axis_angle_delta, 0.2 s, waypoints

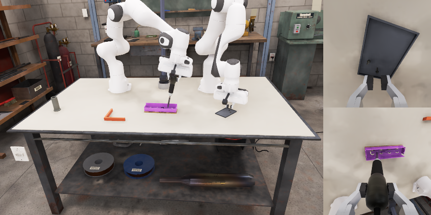R 441 117 223, -2 -22 -98, -7 -97 22, 35. L 420 456 36, 0 0 -100, -44 -90 0, 14. Camera 1770 240 674, -89 -14 -43, -13 99 -5

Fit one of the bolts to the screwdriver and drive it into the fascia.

right position: 0.1 -0.1 0.2; gripper: 0.0
left position: 0.0 0.0 0.0
